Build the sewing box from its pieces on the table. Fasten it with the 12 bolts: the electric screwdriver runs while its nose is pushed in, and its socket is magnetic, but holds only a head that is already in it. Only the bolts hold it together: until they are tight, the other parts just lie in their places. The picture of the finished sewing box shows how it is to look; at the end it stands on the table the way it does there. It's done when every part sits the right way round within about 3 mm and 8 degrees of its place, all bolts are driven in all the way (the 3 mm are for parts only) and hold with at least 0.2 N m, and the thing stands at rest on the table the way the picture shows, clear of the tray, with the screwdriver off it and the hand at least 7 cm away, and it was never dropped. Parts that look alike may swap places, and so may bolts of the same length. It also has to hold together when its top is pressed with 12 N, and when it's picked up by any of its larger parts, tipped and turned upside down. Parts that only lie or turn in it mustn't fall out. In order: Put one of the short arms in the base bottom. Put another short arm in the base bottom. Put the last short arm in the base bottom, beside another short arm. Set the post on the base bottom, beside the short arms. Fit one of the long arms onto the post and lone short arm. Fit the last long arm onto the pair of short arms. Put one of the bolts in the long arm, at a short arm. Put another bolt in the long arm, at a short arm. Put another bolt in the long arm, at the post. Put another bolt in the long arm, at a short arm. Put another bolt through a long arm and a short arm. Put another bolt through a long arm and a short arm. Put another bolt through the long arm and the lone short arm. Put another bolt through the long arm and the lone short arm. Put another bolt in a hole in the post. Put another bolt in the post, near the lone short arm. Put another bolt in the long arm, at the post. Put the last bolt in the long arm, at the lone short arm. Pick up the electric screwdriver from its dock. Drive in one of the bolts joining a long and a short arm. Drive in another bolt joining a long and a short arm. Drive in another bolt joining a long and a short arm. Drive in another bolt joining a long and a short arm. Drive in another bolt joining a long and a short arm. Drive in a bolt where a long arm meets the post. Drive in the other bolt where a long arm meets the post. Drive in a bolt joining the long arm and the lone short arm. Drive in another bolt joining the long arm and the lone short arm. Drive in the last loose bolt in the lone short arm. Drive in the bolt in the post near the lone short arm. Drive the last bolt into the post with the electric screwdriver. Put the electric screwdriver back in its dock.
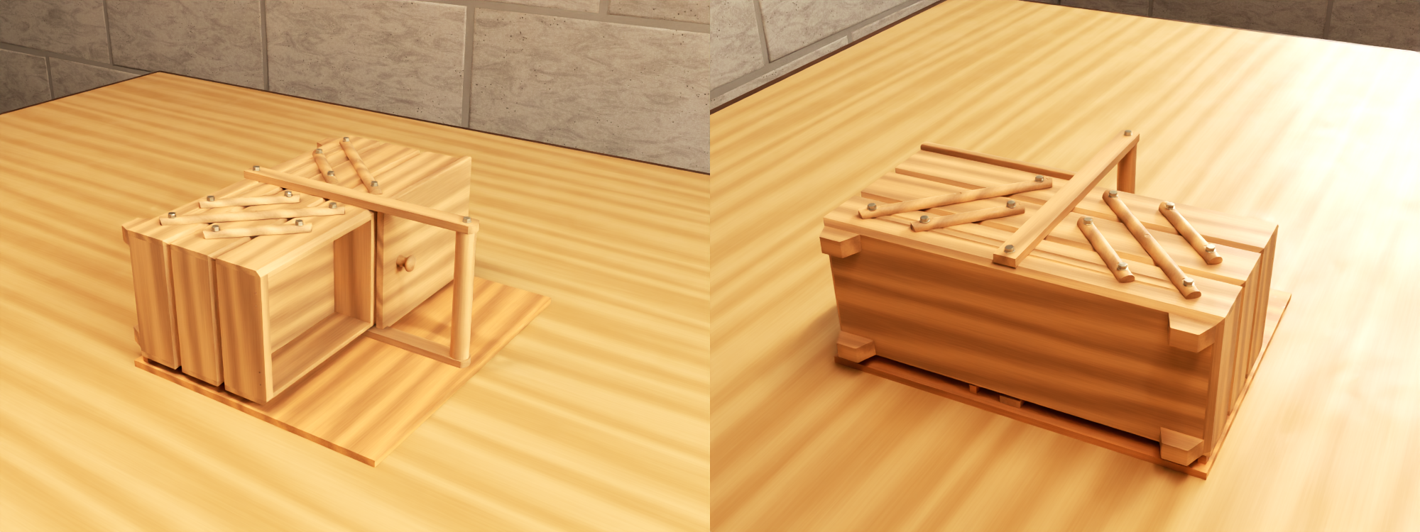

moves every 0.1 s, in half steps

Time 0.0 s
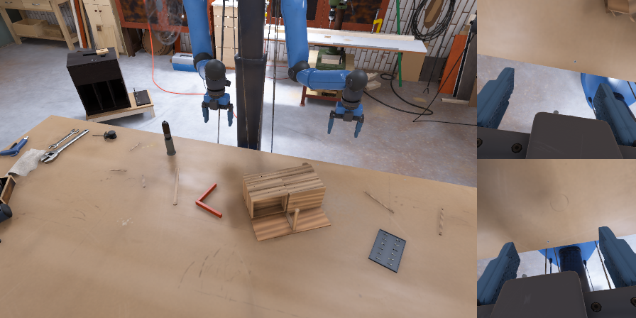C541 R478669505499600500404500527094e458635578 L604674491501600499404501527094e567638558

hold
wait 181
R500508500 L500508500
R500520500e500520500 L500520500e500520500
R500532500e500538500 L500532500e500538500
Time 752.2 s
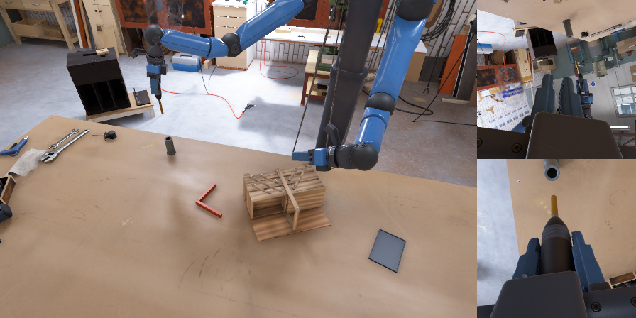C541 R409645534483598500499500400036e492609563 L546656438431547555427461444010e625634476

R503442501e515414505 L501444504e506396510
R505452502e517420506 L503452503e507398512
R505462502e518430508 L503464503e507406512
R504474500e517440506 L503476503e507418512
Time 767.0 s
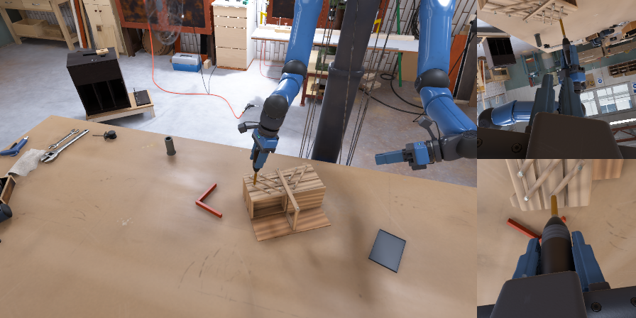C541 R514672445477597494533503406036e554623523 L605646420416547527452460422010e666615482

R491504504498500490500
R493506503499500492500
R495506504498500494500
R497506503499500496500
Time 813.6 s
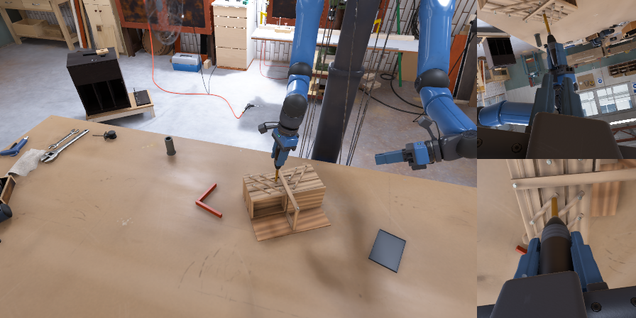C541 R533674450484599498533504406034e561627528 L605646420416547527452460422010e666615482

R500506504497500499500
R500506504
R500506504497500499500
hold
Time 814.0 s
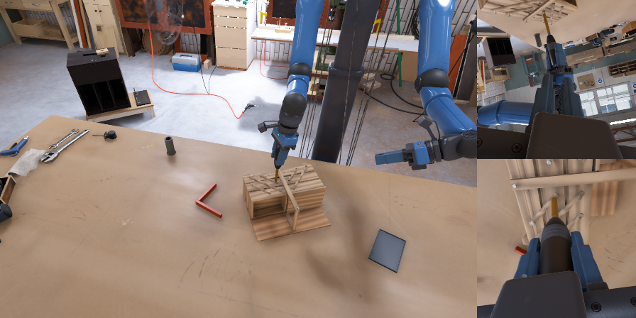C541 R533674450484599496533501406034e561628530 L605646420416547527452460422010e666615482

R500506504498500501500
hold
hold
hold
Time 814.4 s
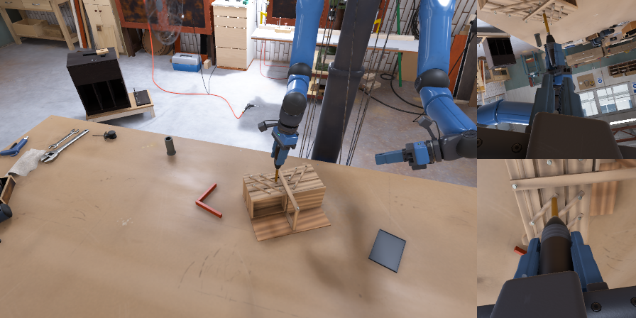C541 R534674451484599494533500406034e561629531 L605646420416547527452460422010e666615482

hold
hold
R499506503
hold
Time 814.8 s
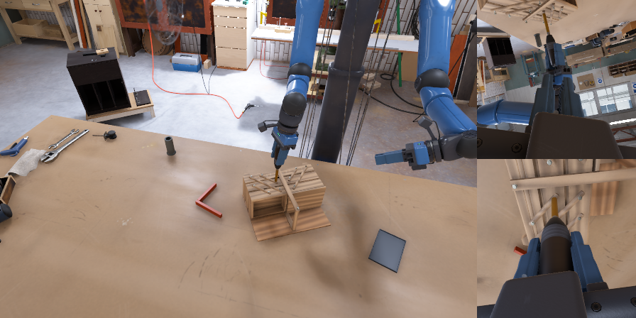C541 R533674451484599495533500406034e561629531 L605646420416547527452460422010e666615482

R499506503
hold
hold
R499508503
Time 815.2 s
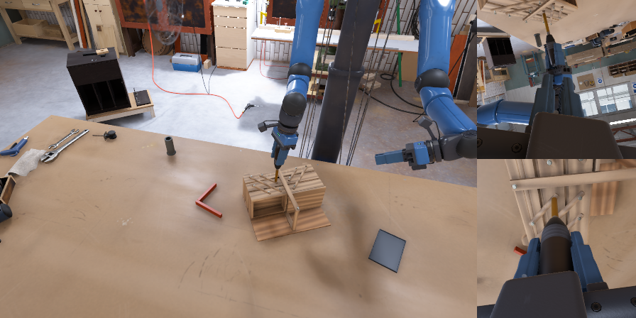C541 R533674451484599494533500406034e561629531 L605646420416547527452460422010e666615482

hold
R498506501
hold
hold
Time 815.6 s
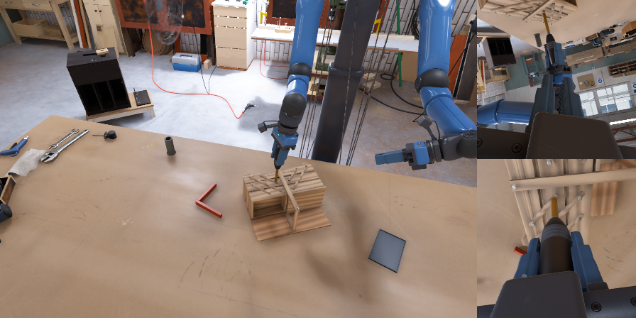C541 R533674451484599495533500406034e561629531 L605646420416547527452460422010e666615482

hold
R499506503500500500500
hold
R496506501
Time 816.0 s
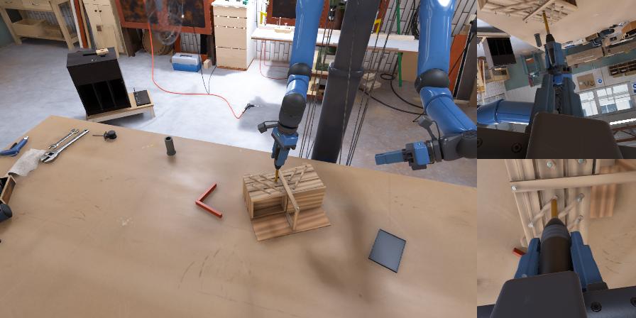C541 R534675451485599494535500406033e561629531 L605646420416547527452460422010e666615482

R496504501
R496504501
hold
hold
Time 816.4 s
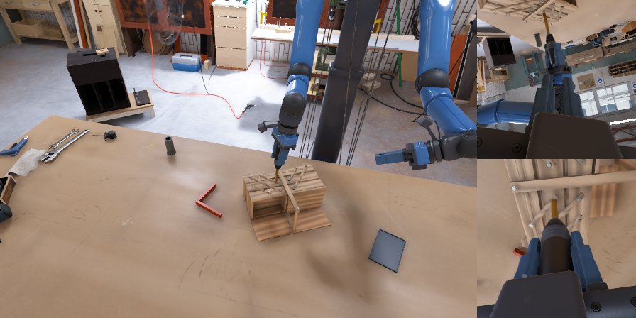C541 R534675451485599494533500406033e561629531 L605646420416547527452460422010e666615482

hold
hold
hold
hold
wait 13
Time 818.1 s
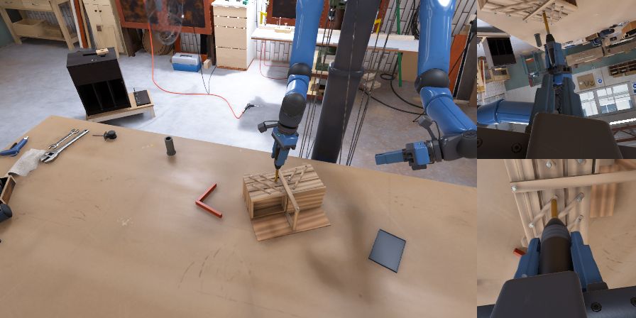C541 R534675451485599494533500406033e561629531 L605646420416547527452460422010e666615482

hold
hold
hold
hold
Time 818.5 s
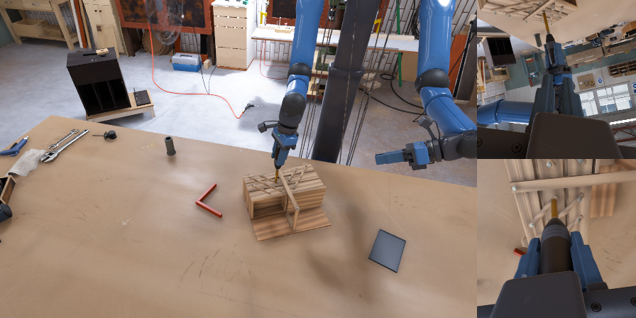C541 R534675451485599494533500406033e561629531 L605646420416547527452460422010e666615482

hold
hold
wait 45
R496496501
R494484502
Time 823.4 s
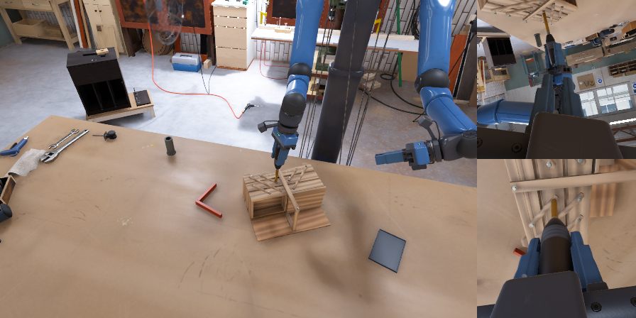C541 R534674451485599494533500406033e561629531 L605646420416547527452460422010e666615482

R485476510
R471468520500500500500
R461474533499500498500
R455480539501500497500
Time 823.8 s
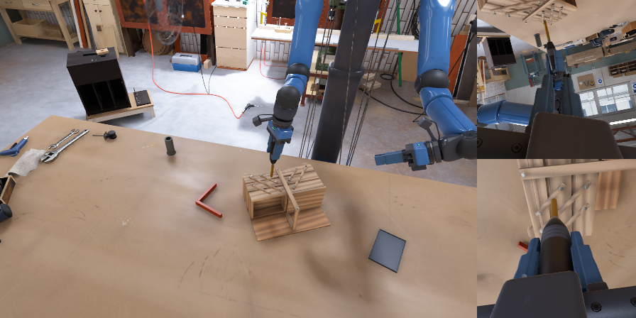C541 R528669455485599495533500406033e559629533 L605646420416547527452460422010e666615482

R461488533
R471492520499500498500
R487496510
R497498503
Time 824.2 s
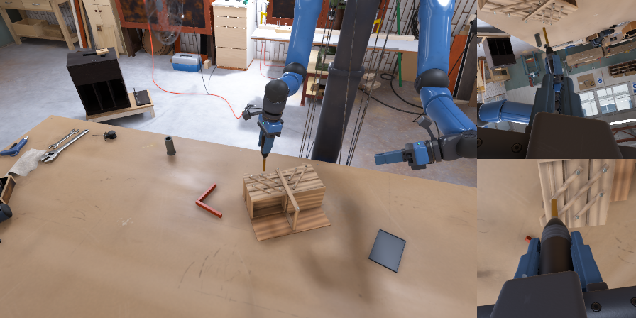C541 R522668460487599495533499406033e557630535 L605646420416547527452460422010e666615482

hold
hold
hold
hold
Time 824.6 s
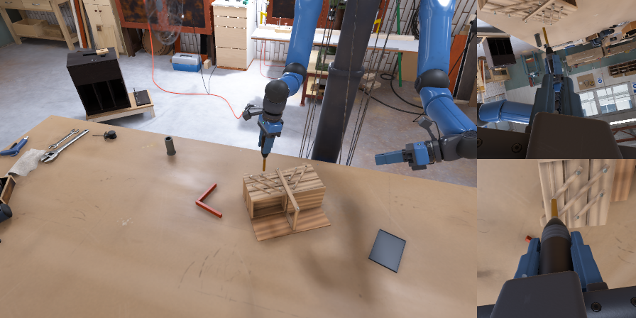C541 R522668460487599495533499406033e557630535 L605646420416547527452460422010e666615482

hold
hold
hold
hold
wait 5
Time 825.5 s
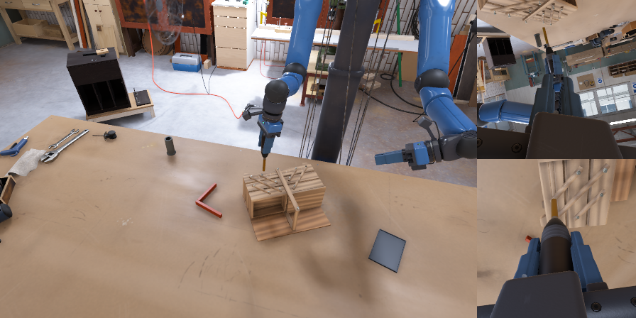C541 R522668460487599495533499406033e557630535 L605646420416547527452460422010e666615482

hold
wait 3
R503500501499500503500
R505504502499500507500
R505506502497500510500
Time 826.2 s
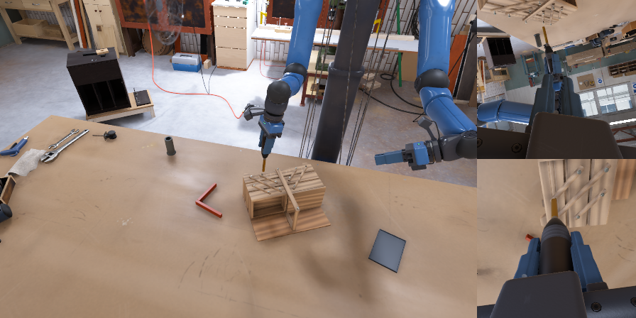C541 R522669460483598494533500406033e558631536 L605646420416547527452460422010e666615482

R505506502496500510500
R505508502497500508500
R503510501
R500510500499500503500
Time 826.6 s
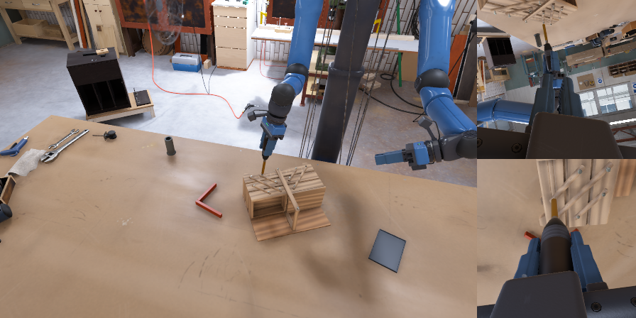C541 R523671460479597492533500406033e560632539 L605646420416547527452460422010e666615482

R500506500
hold
R500500500
hold
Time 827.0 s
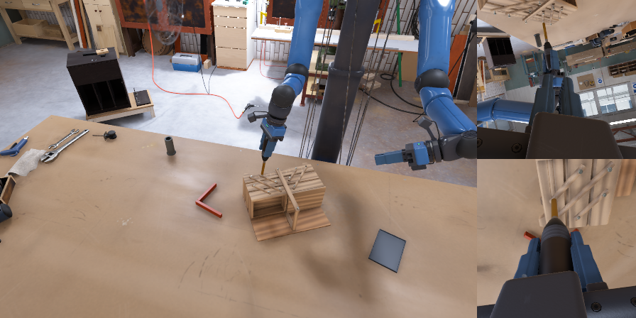C541 R523672460478597492533500406033e560632539 L605646420416547527452460422010e666615482

R499500498
R500500500
R500502500
hold
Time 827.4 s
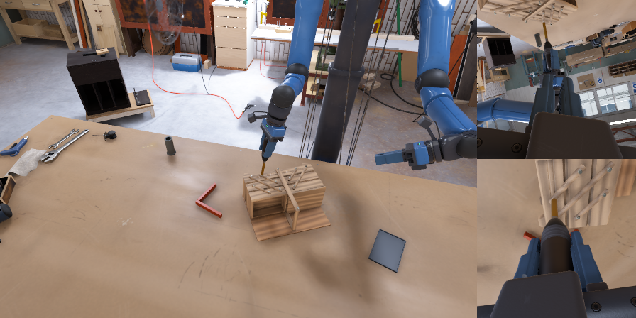C541 R523673460478597492533500406033e560632539 L605646420416547527452460422010e666615482

R500504500
hold
R500506500
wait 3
R498506501
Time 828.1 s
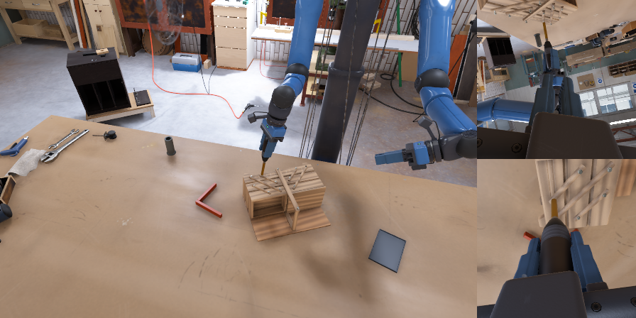C541 R523673460478597492533500406033e560632539 L605646420416547527452460422010e666615482

hold
R500506500
hold
hold
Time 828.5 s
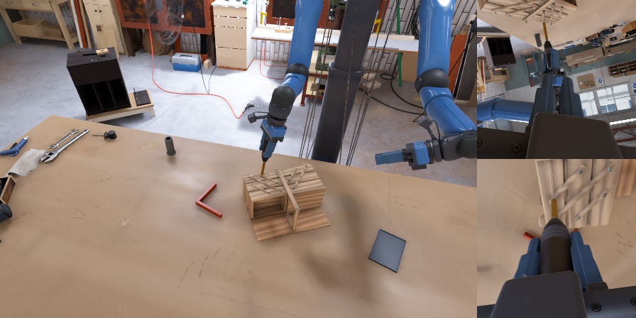C541 R523673460478597492533500406033e560632539 L605646420416547527452460422010e666615482

R498508501
hold
hold
hold
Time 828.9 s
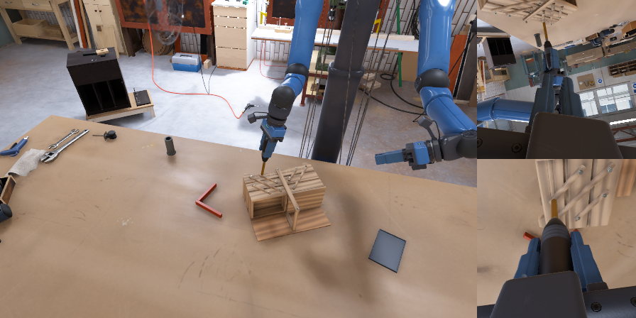C541 R523673460478597492533499406033e560632539 L605646420416547527452460422010e666615482

hold
hold
hold
hold
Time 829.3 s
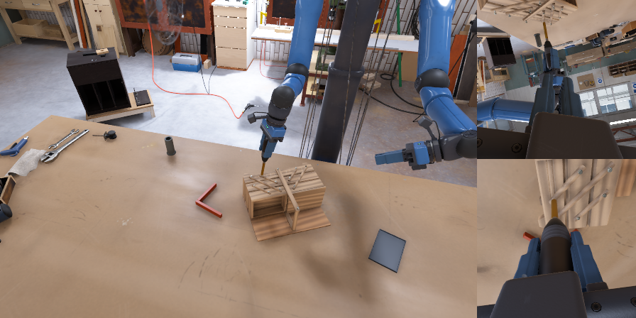C541 R523673460478597492533499406033e560632539 L605646420416547527452460422010e666615482

R500506500
hold
hold
hold
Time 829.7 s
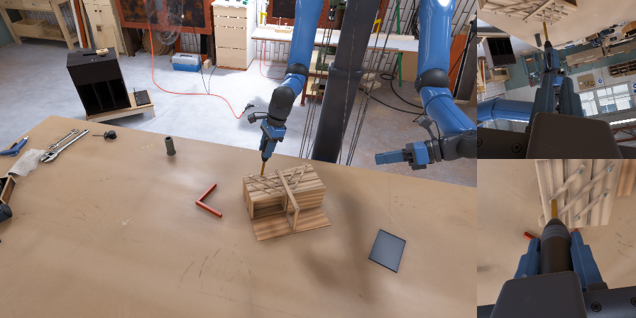C541 R523673460478597492533500406033e560632539 L605646420416547527452460422010e666615482

hold
hold
hold
hold
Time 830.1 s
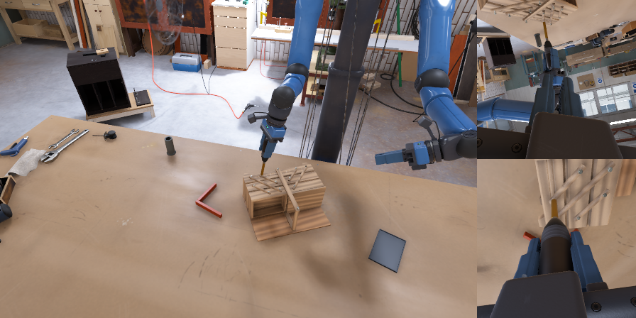C541 R523673460478597492533500406033e560632539 L605646420416547527452460422010e666615482

hold
R498506501501500497500
hold
R497506499501500497500
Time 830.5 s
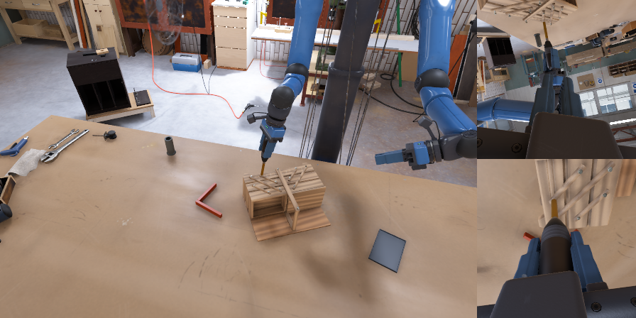C541 R522673460479597492533500406033e560632539 L605646420416547527452460422010e666615482

R497506499500500496500
R497506499500500496500
R498506501
R498506501500500496500
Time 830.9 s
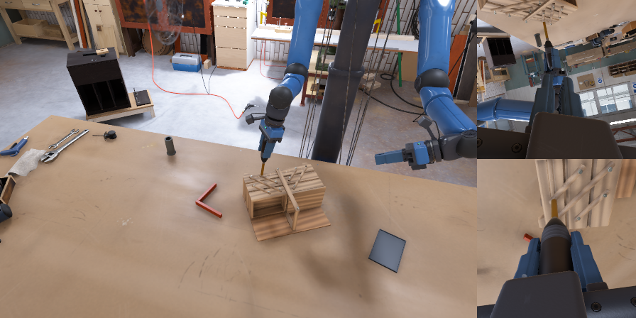C541 R522673460481598493533500406033e559632538 L605646420416547527452460422010e666615482

R496506500
R498508501500500496500
R498508501
R498508501501500497500
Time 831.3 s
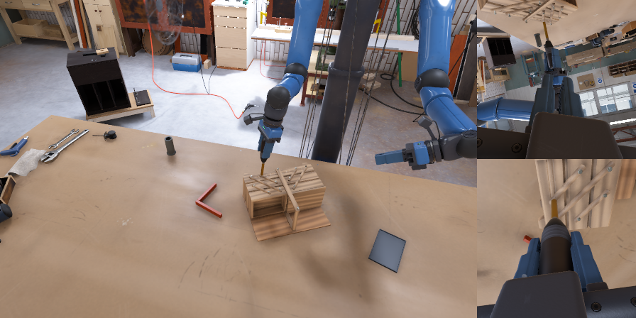C541 R521674460483598493533499406033e558631537 L605646420416547527452460422010e666615482

R497508499502500495500
R496508500
hold
R498508501501500497500
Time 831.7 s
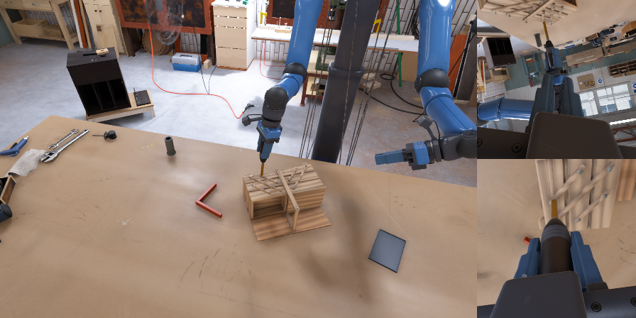C541 R521674459485599494533500406033e557631536 L605646420416547527452460422010e666615482

R496508500500500496500
hold
hold
hold
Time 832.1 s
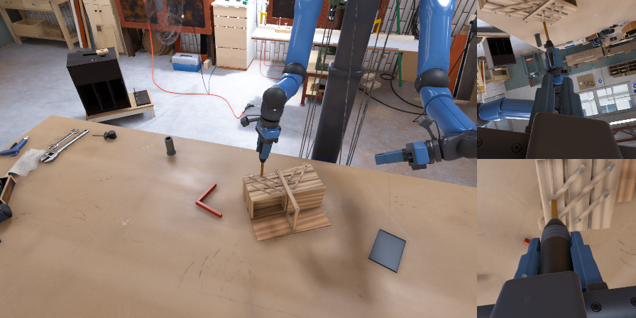C541 R520674459487599494533499406033e557630536 L605646420416547527452460422010e666615482

R501508502
hold
hold
R502508499
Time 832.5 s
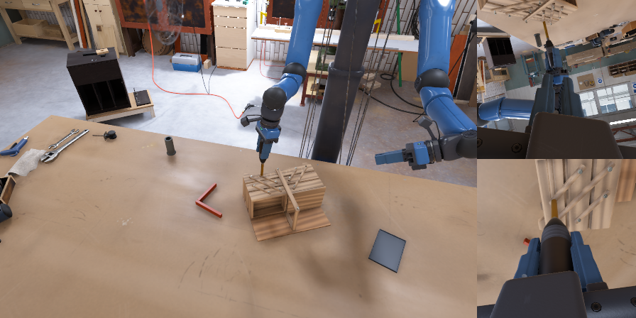C541 R520674459486599494533499406033e557630536 L605646420416547527452460422010e666615482

hold
hold
hold
R500508500
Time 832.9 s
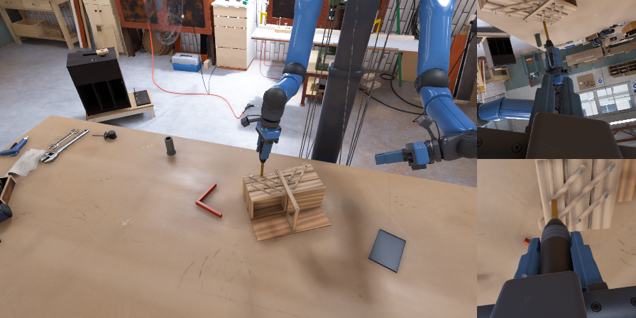C541 R520674459486599495533500406033e557630536 L605646420416547527452460422010e666615482

hold
hold
hold
hold
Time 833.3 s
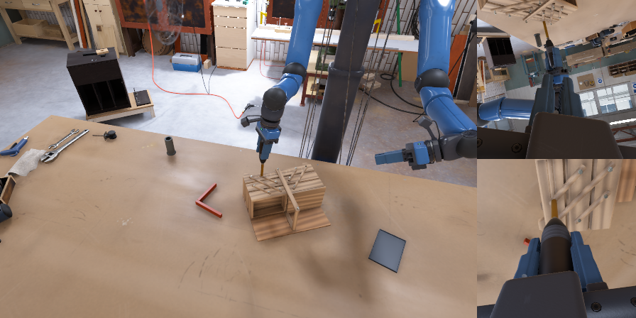C541 R520674459486599495533500406033e557630536 L605646420416547527452460422010e666615482

hold
hold
hold
R501506502500502500500
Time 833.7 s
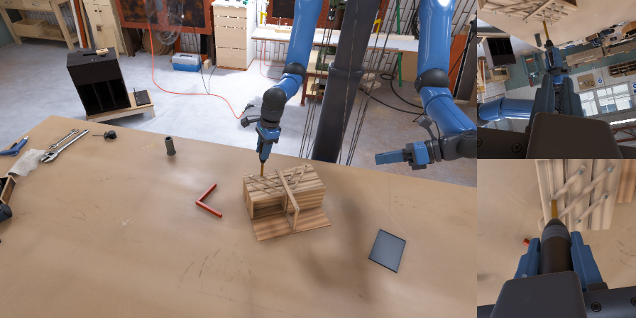C541 R520674459487599495533499406033e557630536 L605646420416547527452460422010e666615482

hold
hold
hold
hold
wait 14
